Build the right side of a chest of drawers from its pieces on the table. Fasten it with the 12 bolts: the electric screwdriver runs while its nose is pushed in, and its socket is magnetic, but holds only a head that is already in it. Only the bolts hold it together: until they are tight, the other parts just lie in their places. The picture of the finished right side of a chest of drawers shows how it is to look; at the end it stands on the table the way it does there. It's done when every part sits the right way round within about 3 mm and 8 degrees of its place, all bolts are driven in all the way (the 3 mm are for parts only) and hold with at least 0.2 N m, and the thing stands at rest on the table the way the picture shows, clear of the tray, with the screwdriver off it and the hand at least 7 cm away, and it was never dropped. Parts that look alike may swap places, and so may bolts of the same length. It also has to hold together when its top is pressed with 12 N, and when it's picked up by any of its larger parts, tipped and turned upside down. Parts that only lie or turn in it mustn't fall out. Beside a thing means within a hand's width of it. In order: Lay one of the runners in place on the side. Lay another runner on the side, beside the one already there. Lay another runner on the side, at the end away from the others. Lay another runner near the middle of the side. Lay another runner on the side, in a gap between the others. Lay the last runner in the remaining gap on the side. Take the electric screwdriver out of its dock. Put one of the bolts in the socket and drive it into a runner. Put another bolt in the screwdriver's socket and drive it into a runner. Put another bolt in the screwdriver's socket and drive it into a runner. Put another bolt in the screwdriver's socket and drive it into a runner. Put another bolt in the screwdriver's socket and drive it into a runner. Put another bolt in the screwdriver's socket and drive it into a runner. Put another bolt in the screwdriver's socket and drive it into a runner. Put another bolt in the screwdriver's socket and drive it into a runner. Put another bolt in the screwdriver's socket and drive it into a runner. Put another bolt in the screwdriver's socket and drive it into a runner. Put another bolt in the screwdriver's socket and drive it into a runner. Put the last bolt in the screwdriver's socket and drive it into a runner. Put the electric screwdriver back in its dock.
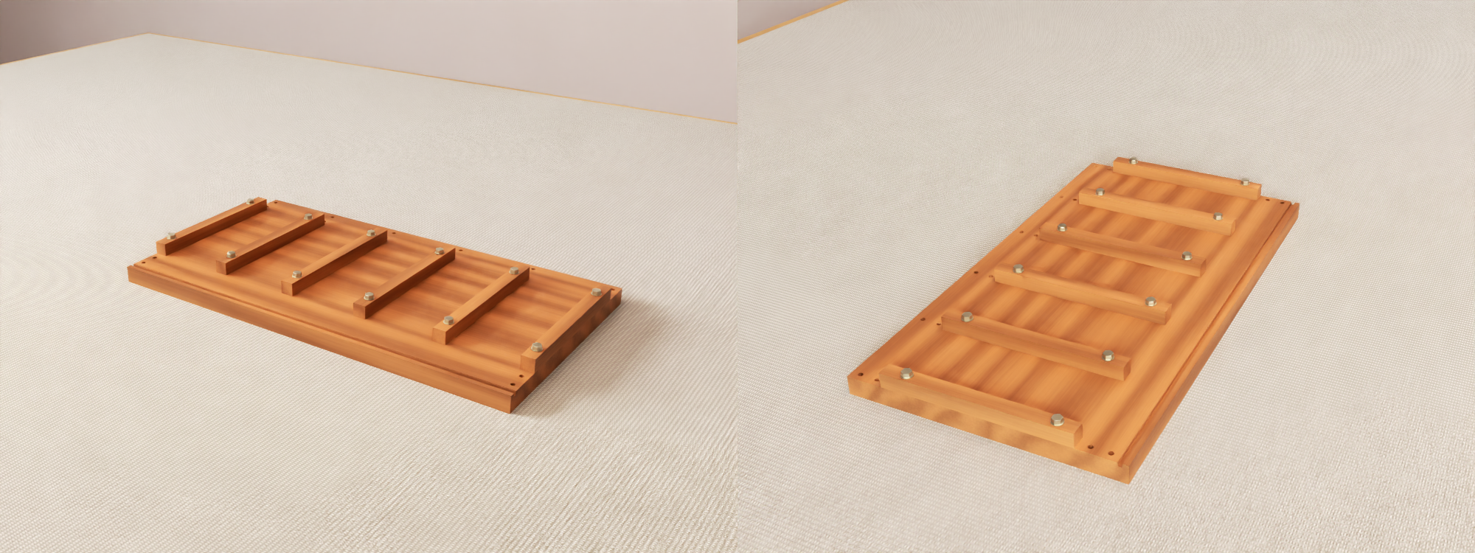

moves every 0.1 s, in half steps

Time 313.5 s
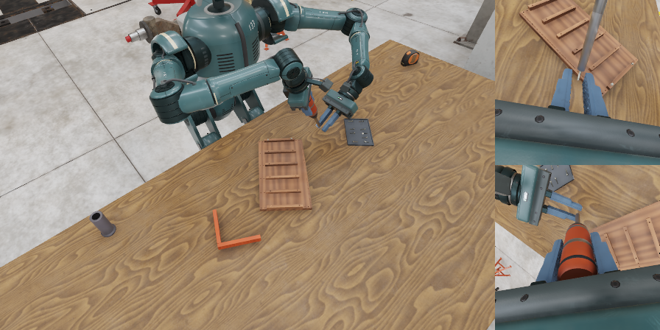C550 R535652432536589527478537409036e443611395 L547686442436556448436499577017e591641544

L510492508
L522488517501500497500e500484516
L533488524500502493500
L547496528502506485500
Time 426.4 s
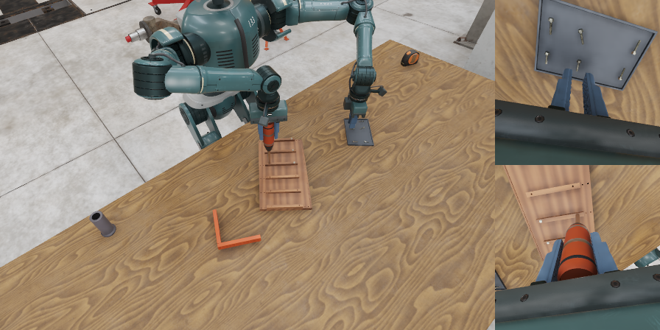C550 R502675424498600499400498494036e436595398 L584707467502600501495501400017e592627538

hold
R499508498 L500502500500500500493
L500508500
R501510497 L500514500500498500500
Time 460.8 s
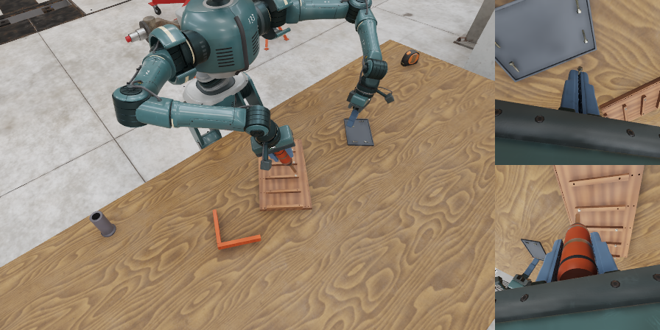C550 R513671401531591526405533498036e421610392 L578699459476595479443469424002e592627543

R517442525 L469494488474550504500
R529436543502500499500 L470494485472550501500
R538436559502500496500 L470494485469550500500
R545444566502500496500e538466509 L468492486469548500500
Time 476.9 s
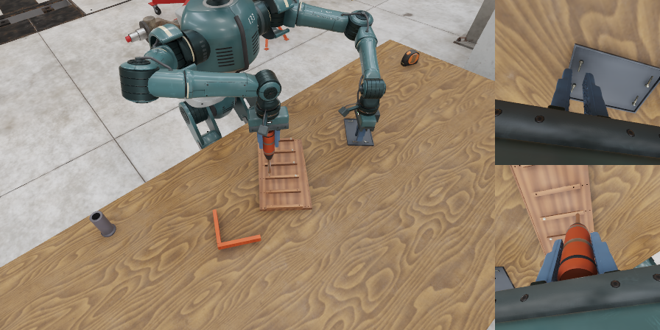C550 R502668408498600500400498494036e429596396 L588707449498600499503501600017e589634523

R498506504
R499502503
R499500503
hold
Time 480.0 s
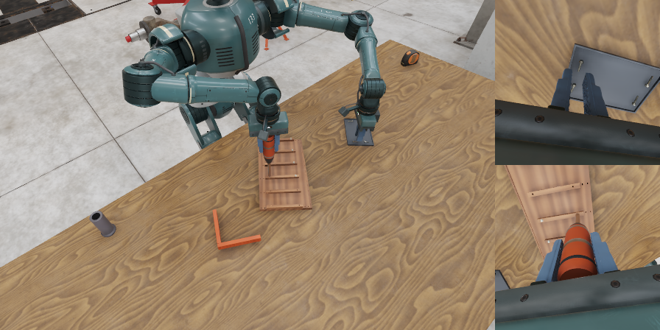C550 R502673409498600500400498494036e430598395 L588707450498600499503501600017e589634523

hold
R500498500
hold
hold
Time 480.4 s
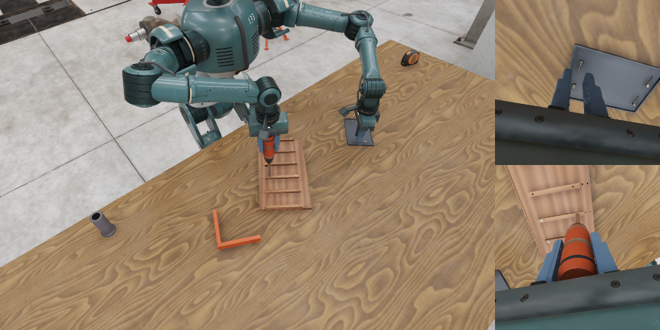C550 R502673409498600500400498494036e430598395 L588707449498600499503501600017e589634523

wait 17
R500500500
R500502500
R500506500
R500508500
R500510500
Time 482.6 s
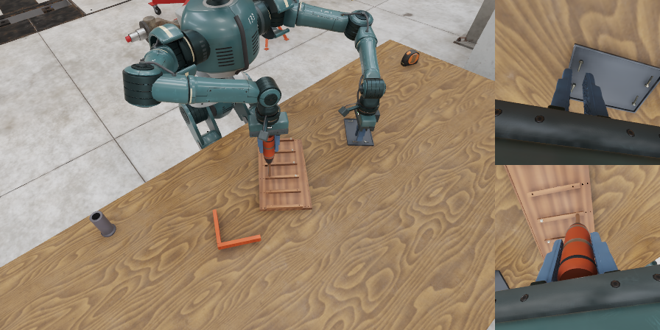C550 R502673409498600500400498494036e430598395 L588706450498600499503501600017e589634523

R500512500 L500502500500500500497
L497506499500500500507
L495512499500502500514
R499510498500500500500 L491514501
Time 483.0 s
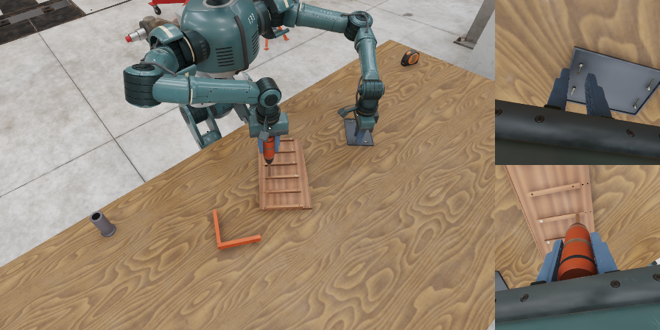C550 R502674409498600500400498494036e431598395 L587708450498600499504501600027e589635523

L492516502500502500491
R498510501 L496516500500502500500
L497516499500502500500
L497512499
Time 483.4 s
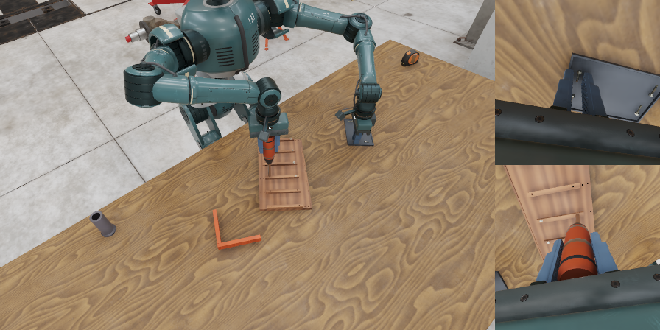C550 R502674409498600499400498494036e431598395 L586712450498600499506501600014e589636523

R497510499 L500508500
hold
L500502500
R497510499
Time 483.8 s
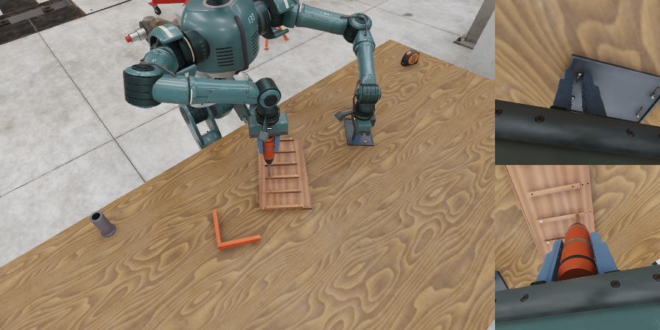C550 R502674409498600499400498494036e430598395 L586712450498600498506502600014e589637522

L500502500500500500494
hold
hold
hold
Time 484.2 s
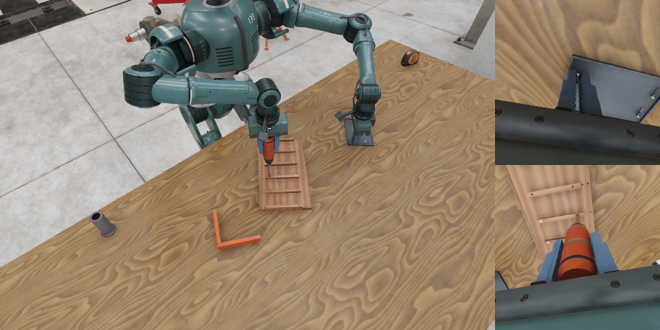C550 R502674409498600499400498494036e430599395 L586712450498600498506502600007e589637523

L500502500502500499497
hold
R500510500
L501502502501500502509
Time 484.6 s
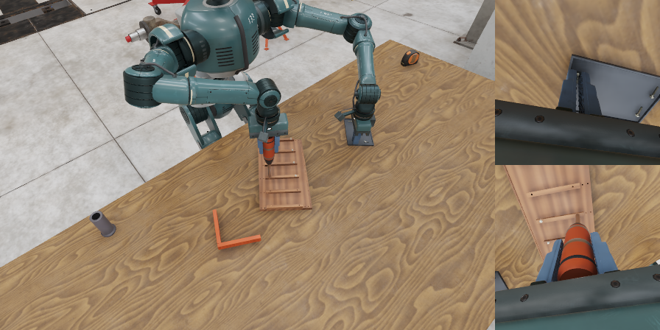C550 R502674409498600499400498494036e430599395 L586712450499600499506501600006e589637522

L502502503
R499508498 L501502506500500500500
L501502506
R500510500
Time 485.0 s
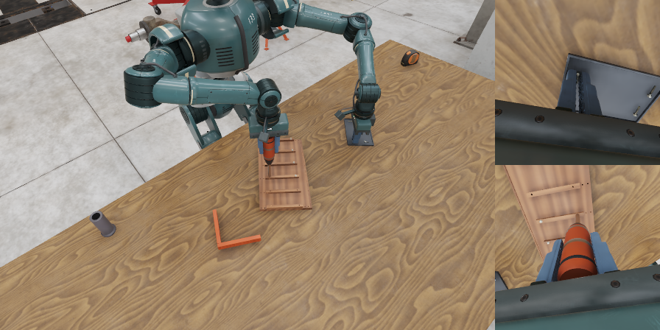C550 R502675409498600500400498494036e431599395 L586712451498600499506501600006e589636523

L501502502500500500515
L501502502500500500504
hold
R499510498
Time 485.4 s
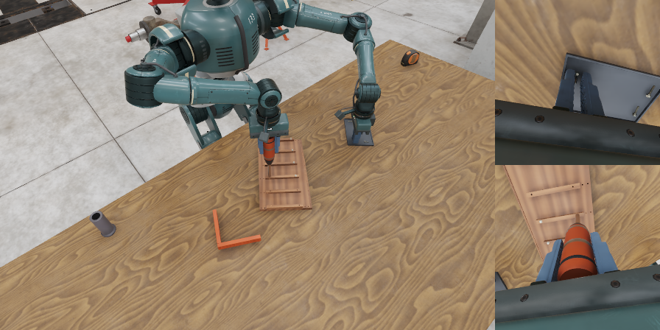C550 R502675409498600499400498494036e431599395 L586712451498600499506501600010e589636524

hold
L502500499
L503502498
R499510498 L506504499
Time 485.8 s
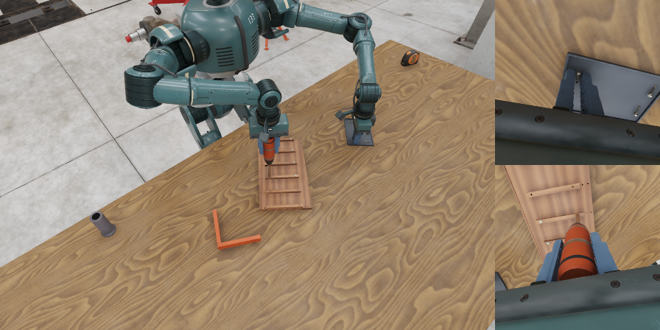C550 R502675409498600500400498494036e431599395 L586712451498600499506501600010e589637524

L506504499
L506504499
L506504499
L506502499
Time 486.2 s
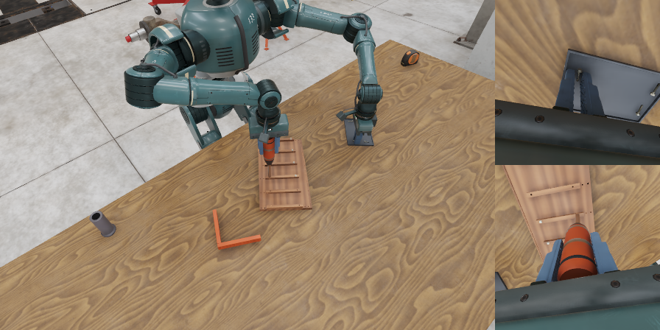C550 R502675409498600500400498494036e431599395 L587713451498600499506501600010e589637523

R497510499
hold
hold
hold
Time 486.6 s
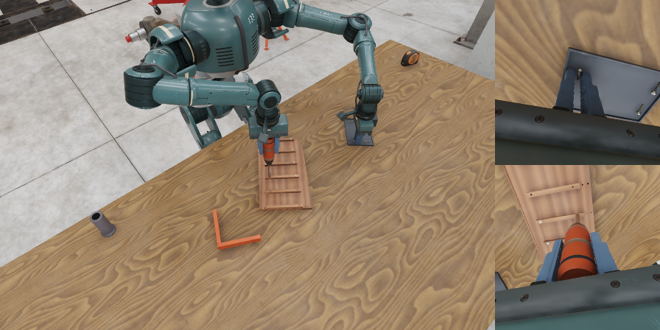C550 R502675409498600500400498494036e431599395 L588713451498600499506501600010e589637523

L502502499500500500490
hold
hold
hold
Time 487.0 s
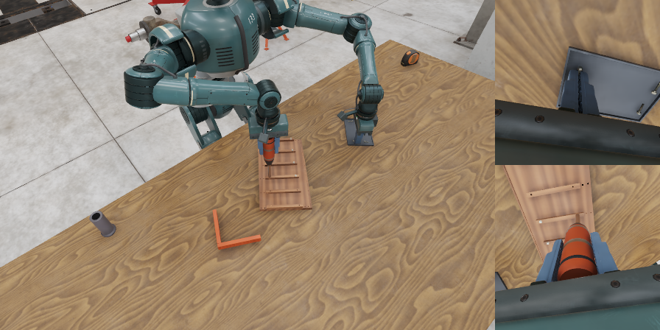C550 R502675409498600500400498494036e431599395 L588713451498600499506501600002e589637523

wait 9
R499506498
R499504498
R495500496503500498500
R490498492506500494500
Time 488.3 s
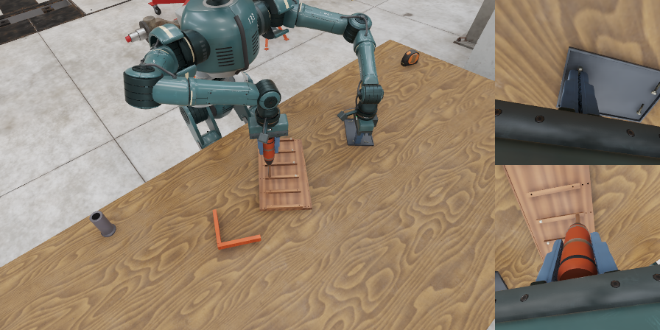C550 R502675409499600501400499494036e430599395 L588713451498600499506501600002e589637523

R484500489509500488500
R477500486513502483500
R474500481515502479500
R473502479519500477500
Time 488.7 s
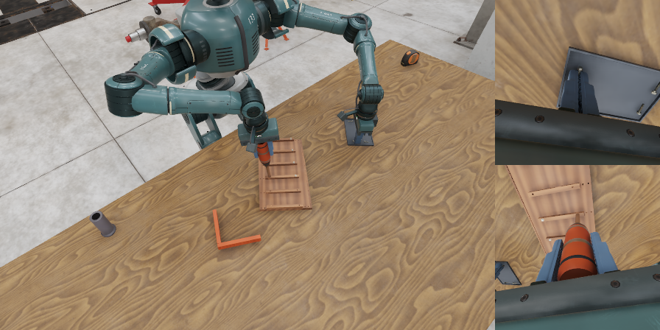C550 R497675406512599510401513495036e416604394 L588713451498600499506501600002e589637523

R473502479518500480500
R474502481516500481500
R477500481515500482500
R483494484512500486500 L500500500
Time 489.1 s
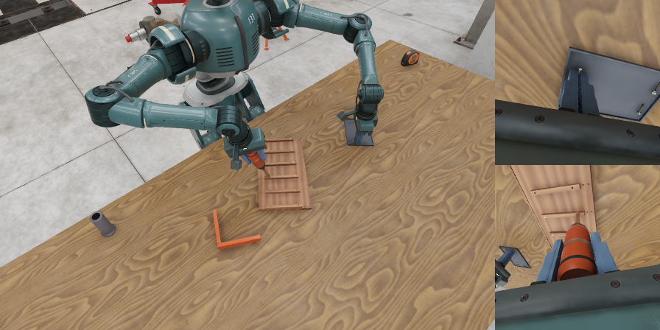C550 R493676402525594521404527497036e402611395 L588713451498600499506501600002e589637523

R489478490506500491500 L500492500
R499462498502500496500 L498482501
R512448512e505478501 L496468500497498502500
R531442523502500499500 L490460499495494508500
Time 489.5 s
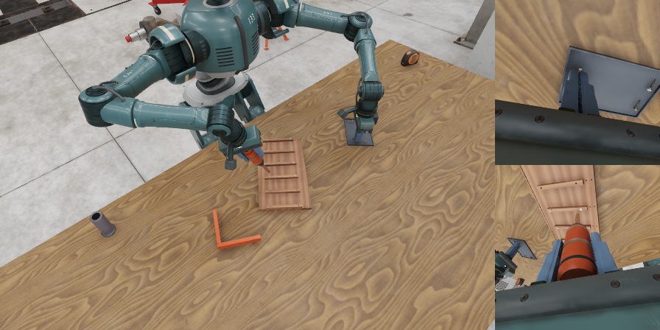C550 R492669401531592526405532498036e399610396 L587709451498600498505502600002e589635524

R552446539 L480456498492486514500
R568454550501500497500e558468491 L466462497487480522500
R576458556502500496500 L453472496481474530500
R580458559 L443482495481468537500
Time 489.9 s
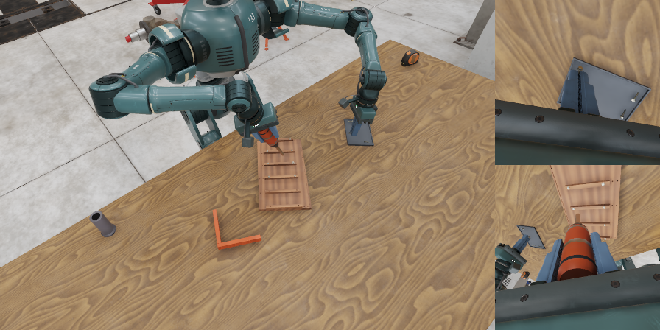C550 R505658411532591527406533498036e411604395 L580701450483598487490511599002e590634531

R580460554502500496500e577470500 L438484491481466542500
R577462549502500496500 L439482488482468544500
R574464549502500496500 L441482491484470543500
R571470551e570476511 L442482493488470545500
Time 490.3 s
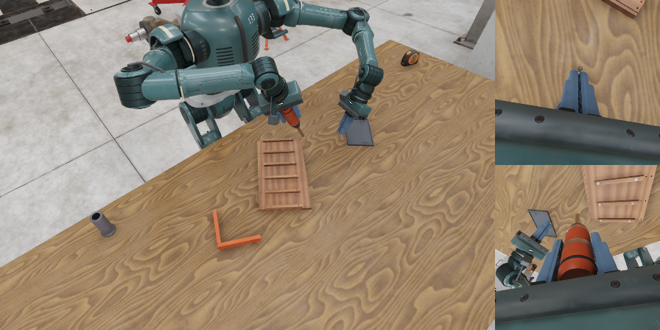C550 R522650423533590528406535499036e428598395 L566697448460586468462516591002e590638539

R562482544501500497500 L442482493489472547500
R549494534 L443482490489476547500
R533510524 L450482491491480543500
R521520515502500499500 L461484493494482536500
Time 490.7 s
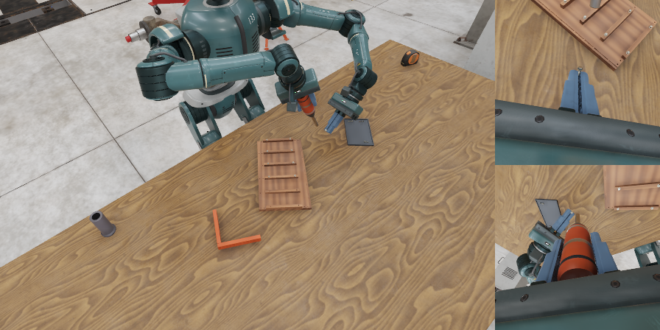C550 R533649431534590528407536499036e440596398 L554693446441565452441506581002e589643545

R512518509 L475488497497488525500
R505510504 L486494499499494514500
L493496500
L497500499499500503500
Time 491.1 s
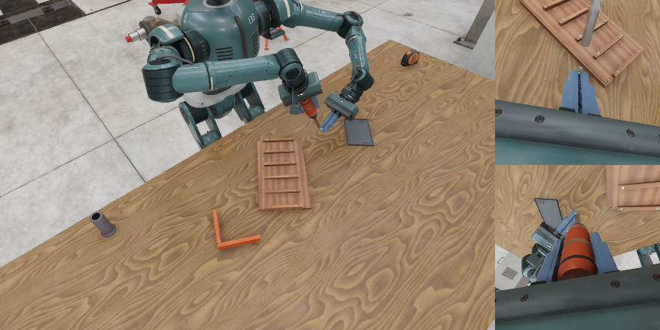C550 R535652432534589529407536499036e442597398 L550691445436557448436499577002e588645547

hold
hold
hold
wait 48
L500498500
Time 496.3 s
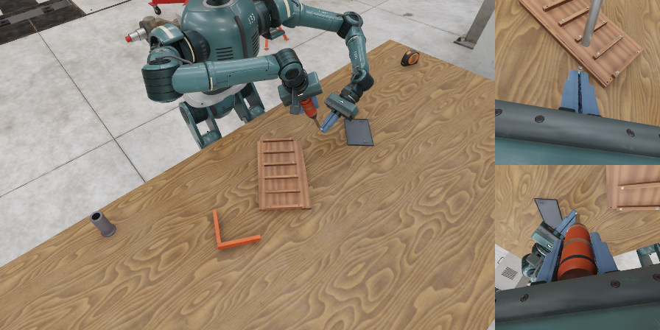C550 R535652432534589529407536499036e442597398 L550691445436556448436499577002e588645547

L497496499
L496492498
L494488494
L492486491
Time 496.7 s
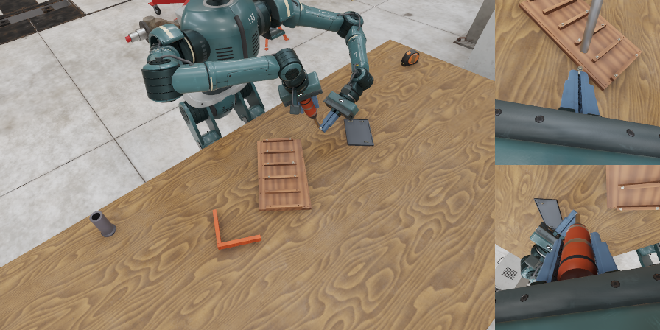C550 R535652432534589529407536499036e442597398 L549689444436556448436499577002e588645547

R500498500 L489484490
L489484490
L493486492
L495488496
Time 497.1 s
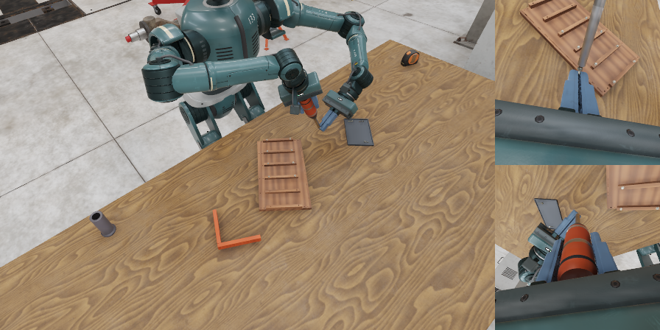C550 R535652432534589529407536499036e442597398 L547686442436556448436499577002e589644545

L496490498
L499494498e503490498
L499494498
L499494498
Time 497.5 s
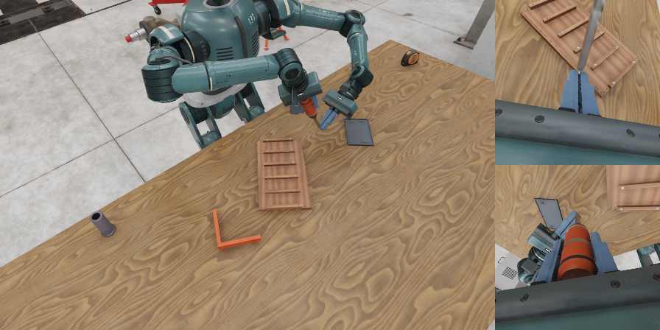C550 R535652432534589529407536499036e442597398 L547686442436557448436499577002e589643544

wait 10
L497498499
L496498498
L495498499
R501502502501500497500
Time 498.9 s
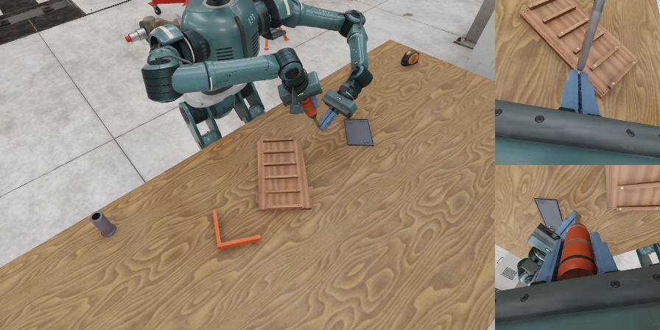C550 R535652432534590529407536499036e442597398 L547686442436557448436499577002e589643544

hold
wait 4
L498498497
hold
L499498498
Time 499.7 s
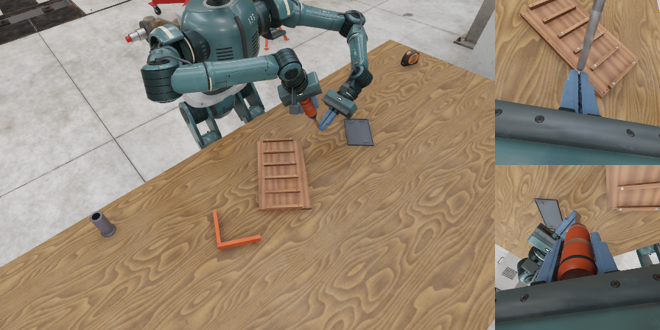C550 R535652432534589529407536499036e442597397 L547686442436557448436499577002e589643544

L499496498
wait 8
R501500502499498498500
R503500501498492497500e503496501
R504498502493480492500
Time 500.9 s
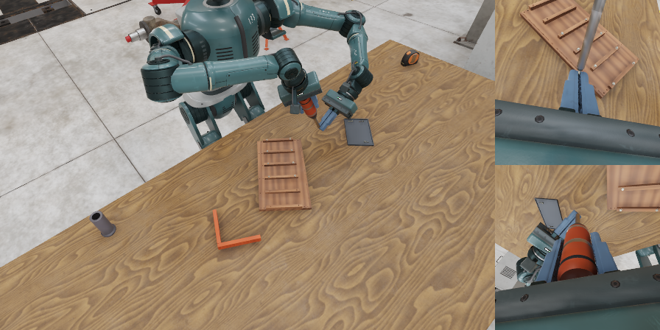C550 R535652432534589529407537496036e442597398 L547686442436557448436499577002e589643544

R502500503486464488500
R502500503480450482500
R502500503475438478500
R502500503474430476500 L499498498
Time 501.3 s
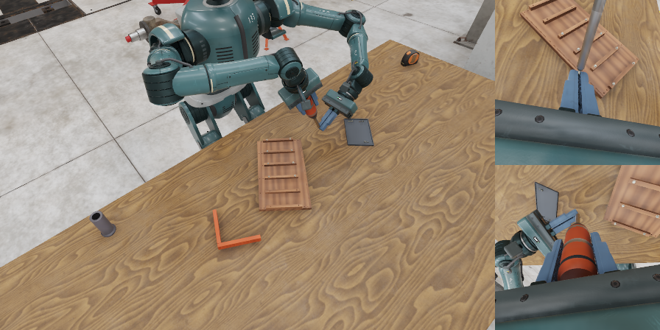C550 R535652432534590527419543459036e442599397 L547685442436557448436499577002e589642544

R502500503473426474500e501520495
R501498502473428474500
R499498503475436478500
R499498503480446482500
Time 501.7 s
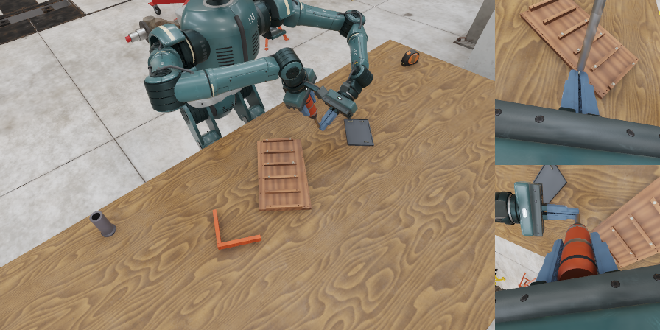C550 R535652432536590527454542422036e442603396 L547685441436556448436499577001e589643544

R501500502487464487500
R501500502493478492500
hold
hold
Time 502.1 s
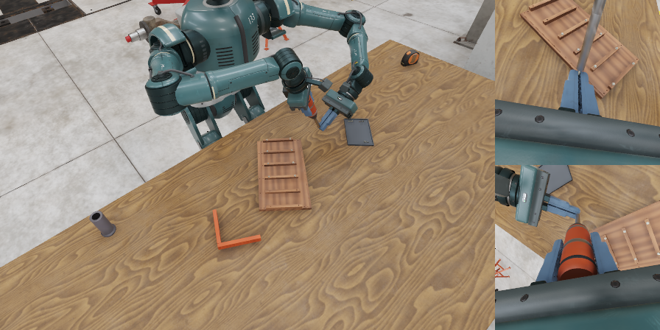C550 R535652432536589526478536409036e442605395 L547685441436557448436499577002e589643544

hold
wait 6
L497500499500500500515
hold
hold
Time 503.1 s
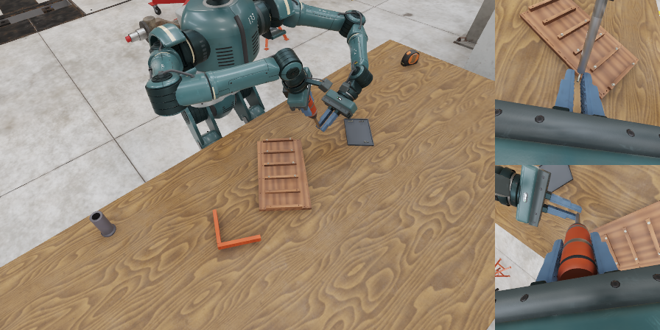C550 R535652432536589527478536409036e442605395 L547685441436557448436499577015e589643544

hold
hold
L505500504
L510496508
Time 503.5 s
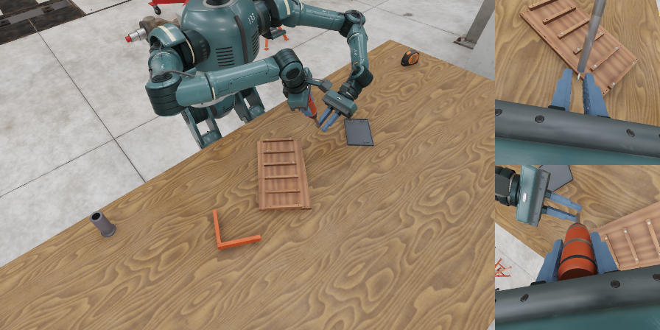C550 R535652432536589527478536410036e442605395 L547685442436557448436499577017e589643544

L521492515499500498500
L531488521500502496500
L544494522502506487500
L555502518503512475500
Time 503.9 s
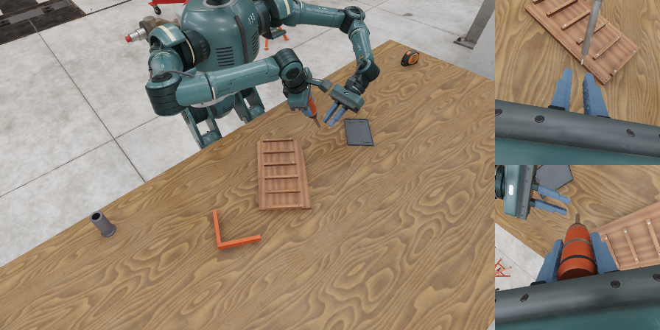C550 R535652432536589527478536410036e442605395 L555684446439561450439503579017e589640548

R499498494501502502500 L563514511503518463500
R495500489500508504500 L566524504506524456500
R493502476502520511500 L569530502509528450500
R492506463503530520500 L569528502511530449500
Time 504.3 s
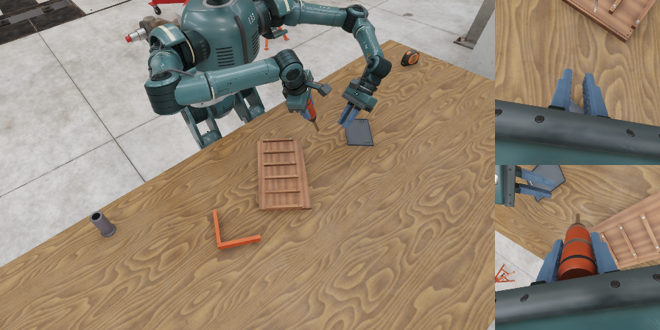C550 R534653428533591524466535413036e442604395 L570689448455582464458516589017e591637543

R490508450503540524500 L571528501512534451500
R487510445502546527500e507478508 L570528500514534454500
R485510441502550527500 L571528501518536456500
R485506441499552526500 L572526503521536457500
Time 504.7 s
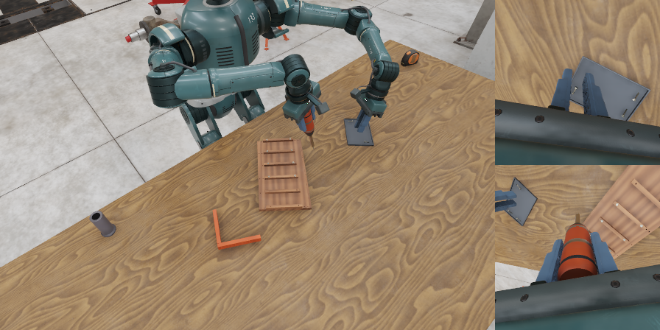C550 R531656416521596516432526431036e444601397 L586695448478596484489514598017e591634532

R485508441497552525500 L565528503519534463500
R483510440496552524500 L552530501518528468500
R482512443495552522500e513484511 L534534503513520478500
R485510444494552520500 L520538502508512486500
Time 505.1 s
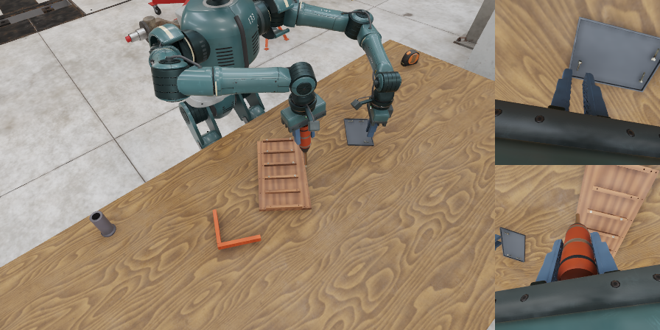C550 R528658403508599507408510463036e447598399 L596702449496600498510503599017e589634524

R488512449493548519500 L508532502503506493500
R487516452492544517500 L501522502
R490522464493534511500 L500512500
R494526478494520506500
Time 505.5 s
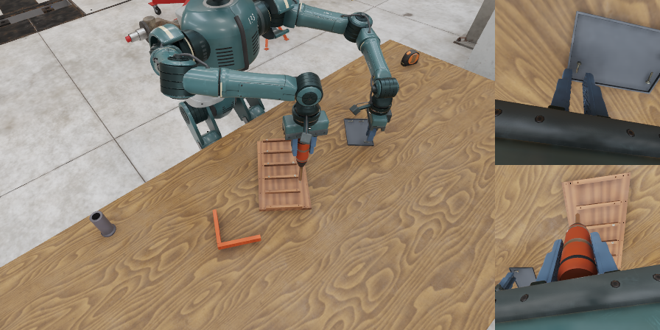C550 R525663394498600500400498491036e450597400 L597706449498600499511502599017e589636523

R495524489497510502500
R497516495
R497508499
hold
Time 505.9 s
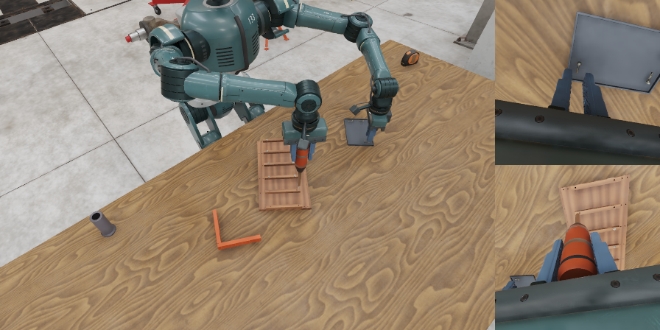C550 R525666393498600499400498494036e451599400 L597706449498600499511502599017e589636522

R500498500
hold
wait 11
R500500500
R499502503
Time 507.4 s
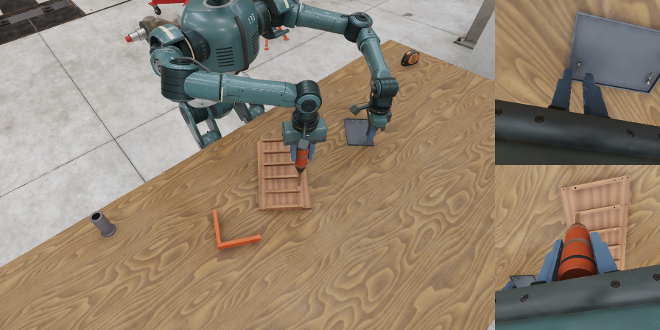C550 R525667393498600499400498494036e451599400 L597706449498600499511502599017e589636523

R498506504
R495508503
R495506503
R495504503
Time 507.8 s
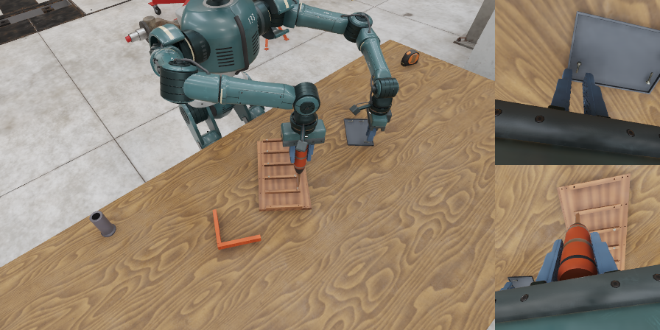C550 R524668394498600499400498494036e450600399 L597706449498600499511502599017e589636523

R497504502
hold
hold
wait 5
R501498502
